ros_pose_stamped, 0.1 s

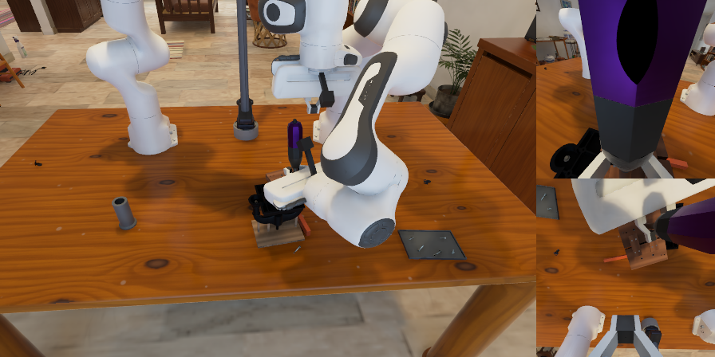R 434 165 327, 0 -1 -100, 4 -100 1, 0. L 521 112 208, -91 -38 -18, -40 91 8, 11. Camera 1118 3 669, -78 6 -63, 7 100 1
right_pose: {position: {x: 0.4336, y: 0.1645, z: 0.3271}, orientation: {x: 1.000, y: 0.021, z: -0.002, w: 0.003}}
right_gripper: {position: 0.0000}
left_pose: {position: {x: 0.5209, y: 0.1118, z: 0.2082}, orientation: {x: 0.183, y: -0.748, z: 0.102, w: 0.630}}
left_gripper: {position: 0.0109}

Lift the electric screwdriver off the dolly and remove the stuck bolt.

right_pose: {position: {x: 0.4253, y: 0.1757, z: 0.3211}, orientation: {x: 0.999, y: -0.049, z: -0.002, w: 0.003}}
left_pose: {position: {x: 0.5212, y: 0.1121, z: 0.2080}, orientation: {x: 0.187, y: -0.747, z: 0.100, w: 0.630}}
left_gripper: {position: 0.0081}
